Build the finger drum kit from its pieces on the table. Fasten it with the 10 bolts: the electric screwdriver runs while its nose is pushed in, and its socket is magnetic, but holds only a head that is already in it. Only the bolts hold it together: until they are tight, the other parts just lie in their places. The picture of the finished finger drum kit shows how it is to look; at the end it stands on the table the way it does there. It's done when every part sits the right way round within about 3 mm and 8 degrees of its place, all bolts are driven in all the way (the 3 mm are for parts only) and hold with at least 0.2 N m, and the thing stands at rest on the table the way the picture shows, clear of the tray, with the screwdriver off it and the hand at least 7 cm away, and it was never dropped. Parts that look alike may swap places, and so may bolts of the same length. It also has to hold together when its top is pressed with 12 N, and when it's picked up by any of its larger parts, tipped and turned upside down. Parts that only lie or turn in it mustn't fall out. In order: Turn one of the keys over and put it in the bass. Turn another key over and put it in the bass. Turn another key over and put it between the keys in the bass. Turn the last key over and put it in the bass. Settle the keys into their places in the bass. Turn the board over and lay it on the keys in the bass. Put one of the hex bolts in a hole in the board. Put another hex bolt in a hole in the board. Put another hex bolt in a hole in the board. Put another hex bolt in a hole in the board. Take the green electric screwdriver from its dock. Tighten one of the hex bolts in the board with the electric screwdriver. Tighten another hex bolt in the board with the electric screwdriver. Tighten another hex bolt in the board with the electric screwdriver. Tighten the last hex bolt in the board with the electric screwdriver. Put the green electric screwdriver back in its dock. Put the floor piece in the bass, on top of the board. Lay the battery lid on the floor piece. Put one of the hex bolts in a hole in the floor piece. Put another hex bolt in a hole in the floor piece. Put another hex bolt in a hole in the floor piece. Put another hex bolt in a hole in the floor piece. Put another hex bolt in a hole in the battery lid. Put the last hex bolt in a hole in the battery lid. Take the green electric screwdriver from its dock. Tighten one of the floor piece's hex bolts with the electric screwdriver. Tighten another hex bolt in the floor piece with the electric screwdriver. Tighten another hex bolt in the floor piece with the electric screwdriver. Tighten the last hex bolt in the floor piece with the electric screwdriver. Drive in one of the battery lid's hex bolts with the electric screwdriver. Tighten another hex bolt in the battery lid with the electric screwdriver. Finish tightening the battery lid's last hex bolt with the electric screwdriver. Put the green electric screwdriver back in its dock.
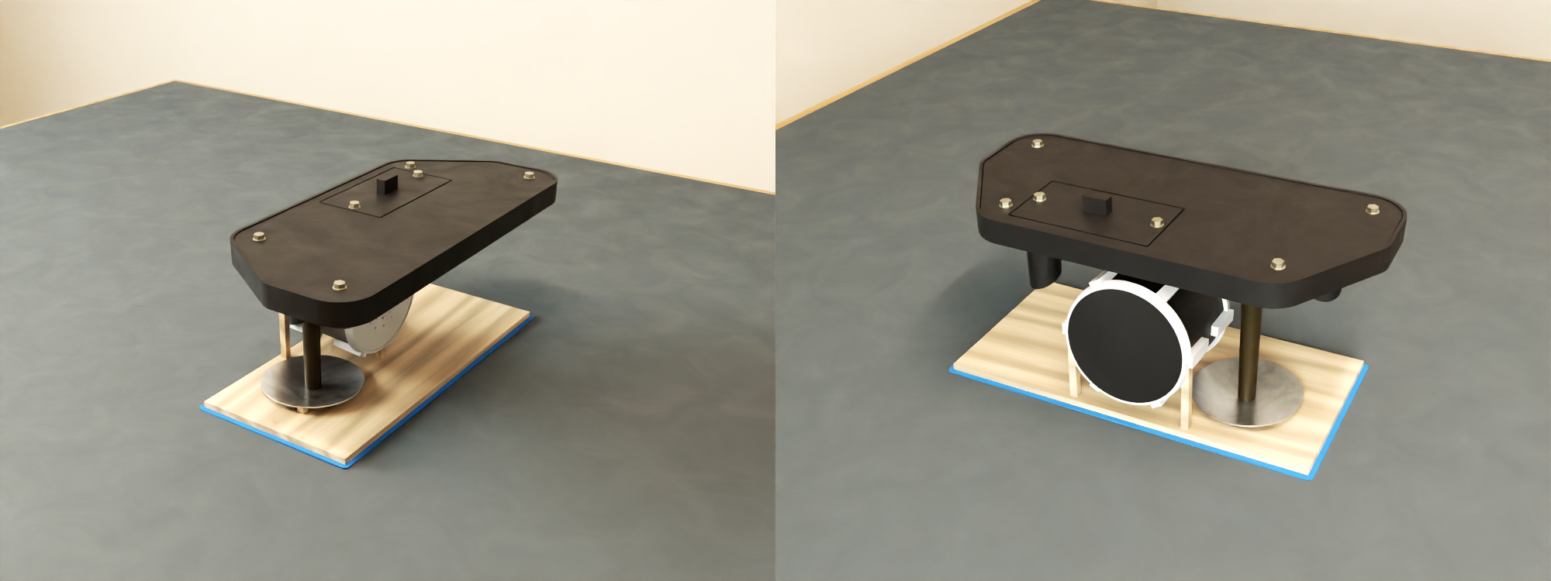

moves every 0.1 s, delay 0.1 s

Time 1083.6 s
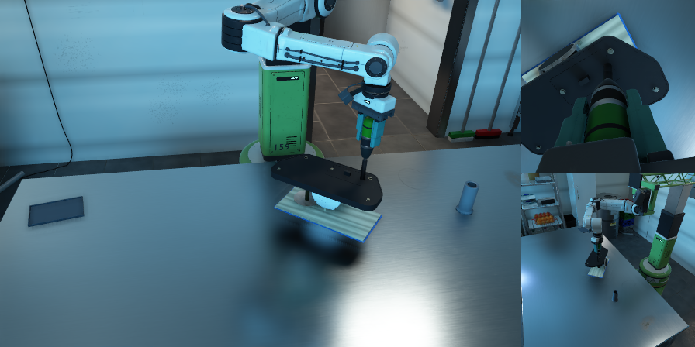C533 R572649511500600500560500420036e492583530

hold
hold
hold
hold
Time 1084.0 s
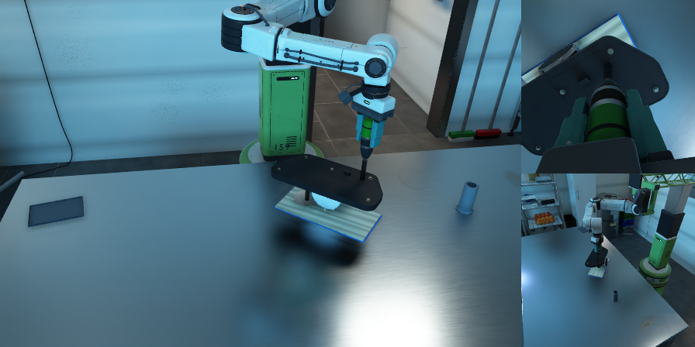C533 R572649510500600500560500420036e492583530

R500504500
hold
hold
hold
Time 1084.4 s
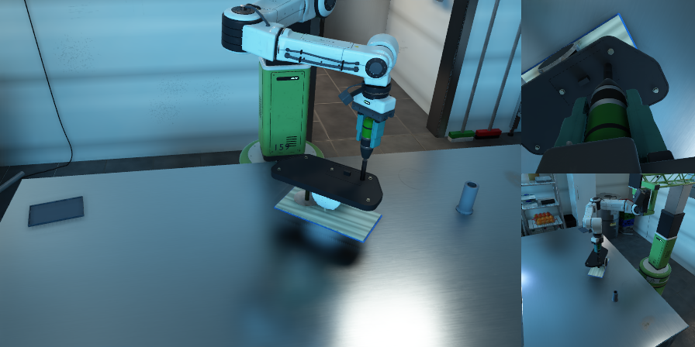C533 R572649511500600500560500420036e492583530

hold
hold
hold
hold
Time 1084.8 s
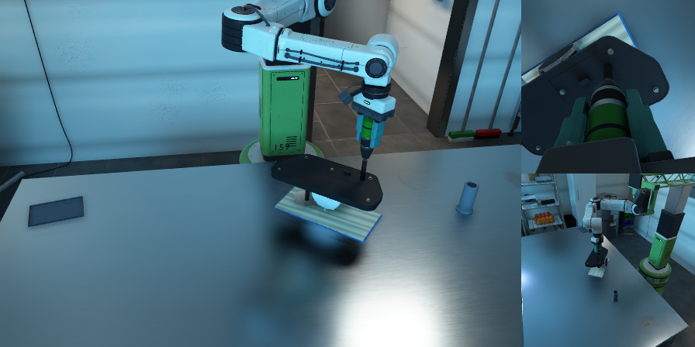C533 R572649510500600500560500420036e492583530

hold
hold
hold
hold
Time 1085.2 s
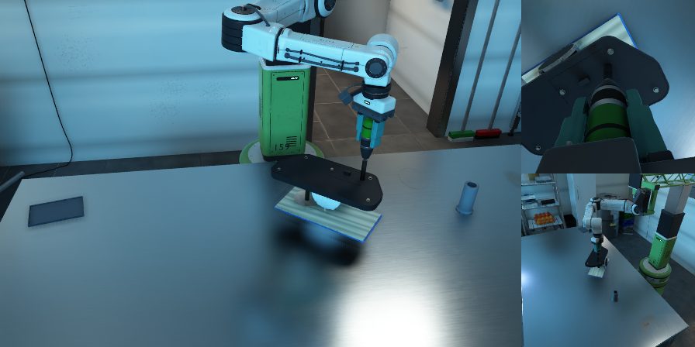C533 R572649510500600500560500420036e492583530

hold
hold
hold
hold
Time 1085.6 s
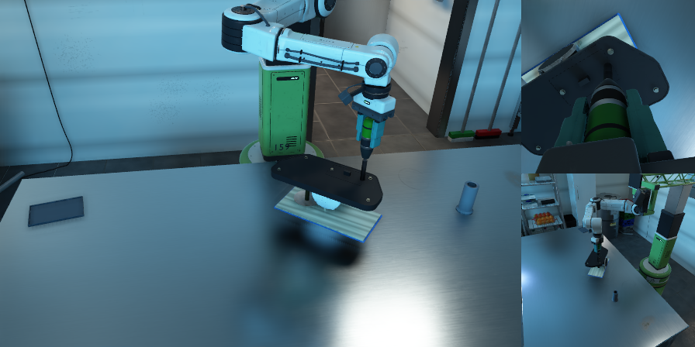C533 R572649510500600500560500420036e492583530

hold
hold
hold
hold
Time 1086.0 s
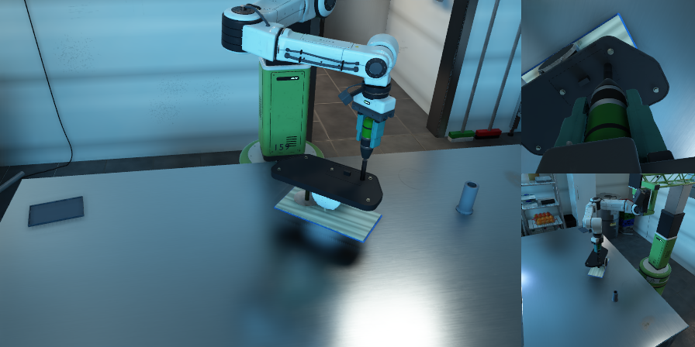C533 R572649510500600500560500420036e492583530

R500500500
R500495500
R498488501
R497481502
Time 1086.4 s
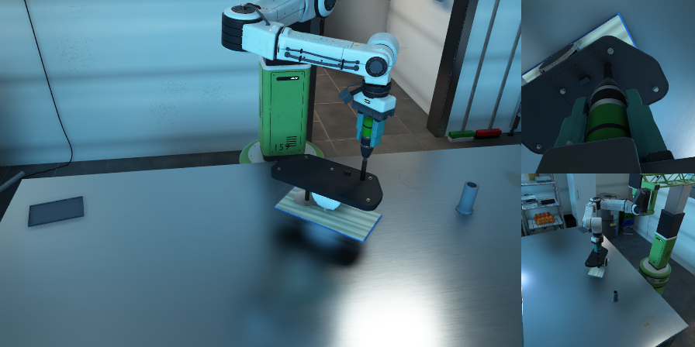C533 R572648510500600500560500420036e492582530

R489477508
R480481515e480492514
R473486520
R471491521
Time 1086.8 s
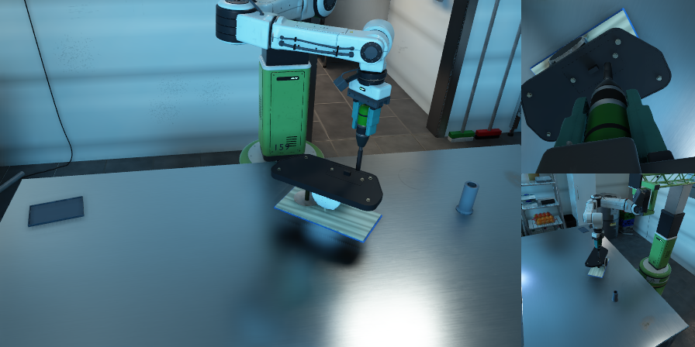C533 R566640515500600500560500420036e484578535

R474496519
R479497516
R485501512
R491503507
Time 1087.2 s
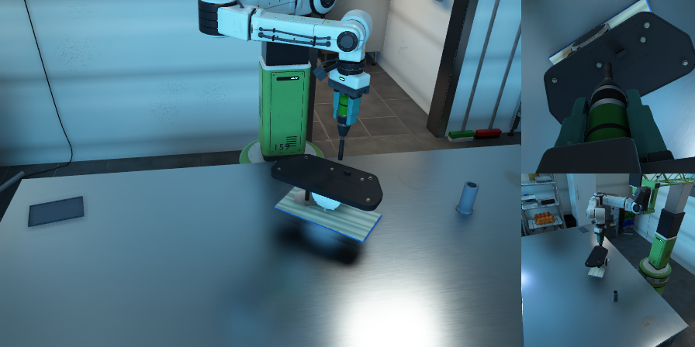C533 R556639522500600500560500420036e475577543

R496503503
hold
hold
hold
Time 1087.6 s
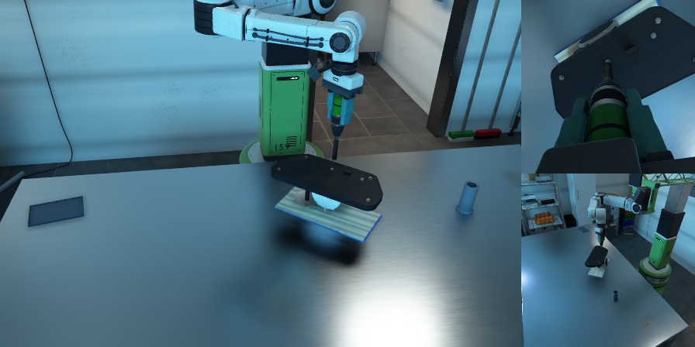C533 R554640523500600500560500420036e474578544

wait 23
R498503500
R497507499
R497509499
R499508499
R499508500
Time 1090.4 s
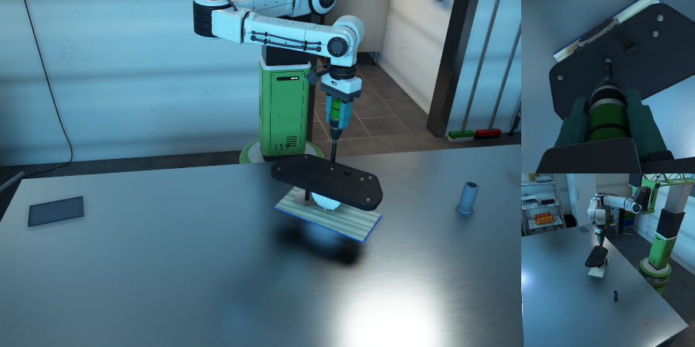C533 R553643523500600500560500420036e474580545

R500507500
hold
R500500500
hold
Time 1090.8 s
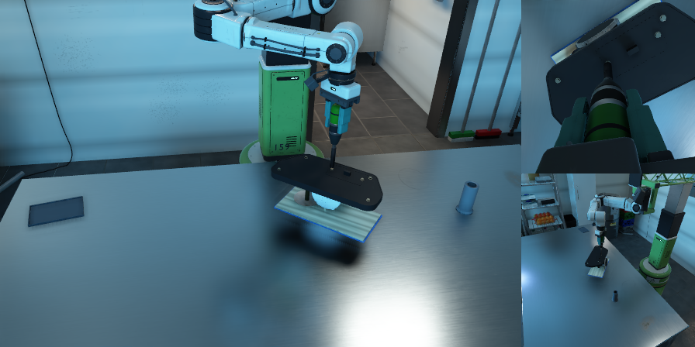C533 R553646523500600500560500420036e474581545

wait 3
R500499501
R500501500
R500501500
R501501500
R501501501
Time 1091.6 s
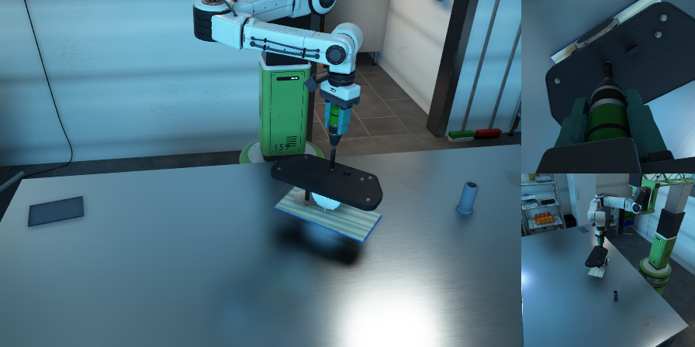C533 R553647523500600500560500420036e474581545

R500501500
R499501500
R500502500
R500503500
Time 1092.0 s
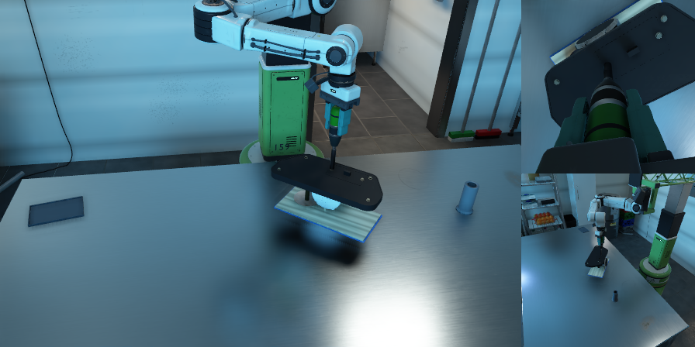C533 R553647523500600500560500420036e474582545

R500503500
R500503500
hold
R500503500
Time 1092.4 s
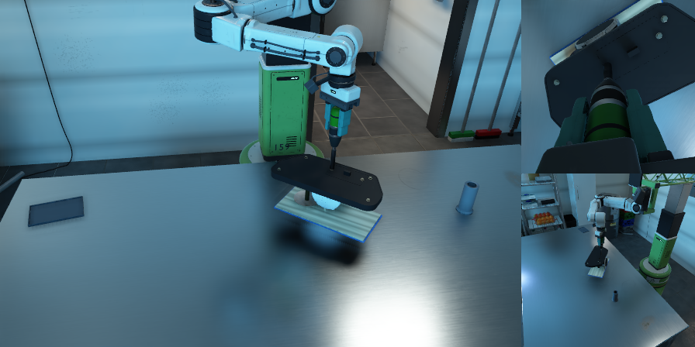C533 R553648523500600500560500420036e474582545

hold
R500502500
hold
R500502500
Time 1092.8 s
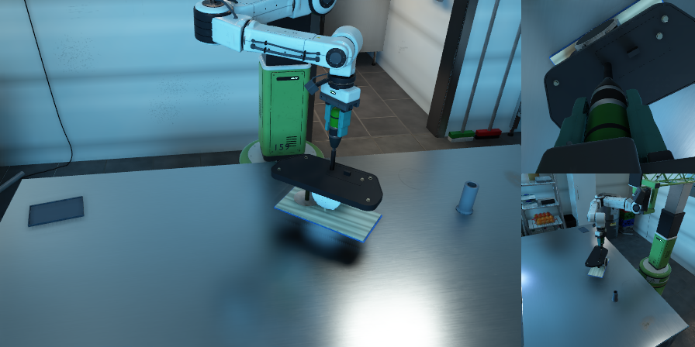C533 R553648523500600500560500420036e474582545

hold
R500503501
hold
hold
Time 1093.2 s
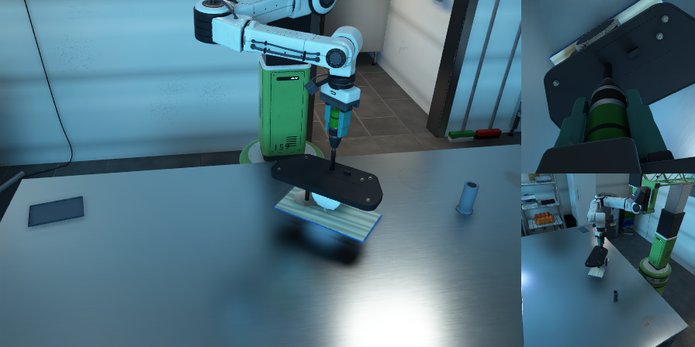C533 R553649523500600500560500420036e474583545

R500503500
hold
R500503500
hold
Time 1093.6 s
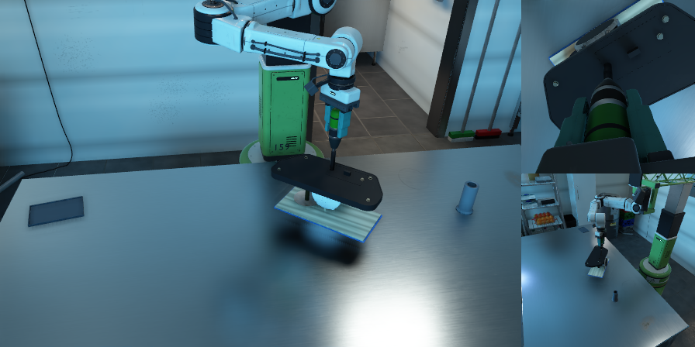C533 R553649523500600500560500420036e474583545

R500503500
hold
R500504500
hold
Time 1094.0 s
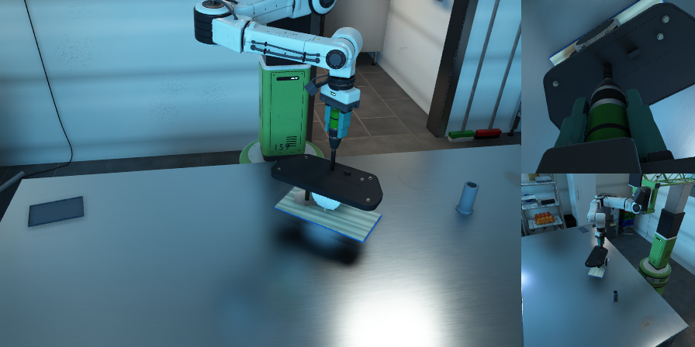C533 R553649523500600500560500420036e474583545

hold
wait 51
R500500500
R500493500
R504485500
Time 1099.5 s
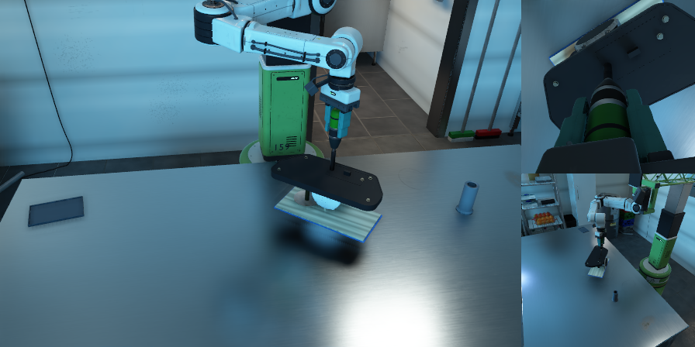C533 R553647523500600500560500420036e474582545

R511478500
R524476500
R537480499
R548486499
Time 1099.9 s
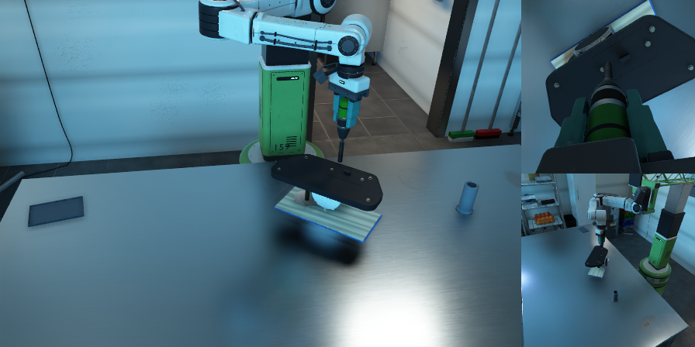C533 R563640523500600500560500420036e481577537

R553490499
R555495500500500500500
R556498500
R556500499500500500500e556504475
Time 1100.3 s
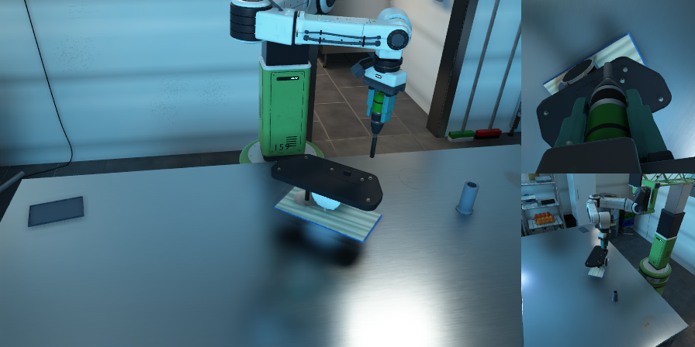C533 R589637522499600500560501420036e503576523

R556501499
R555504499
R555506499
R554509499
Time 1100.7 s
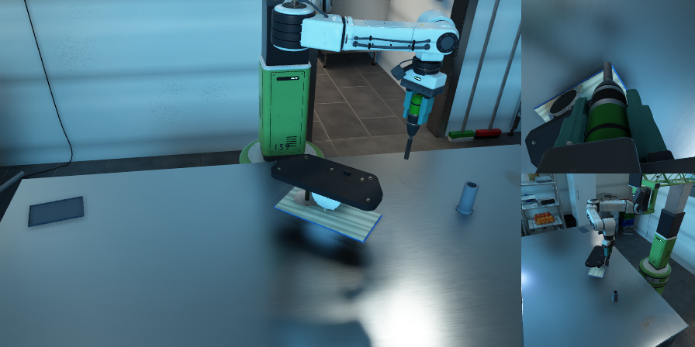C533 R609639522499600501560501420036e527578516

R554510499
R554512499
R553513499
R551513499
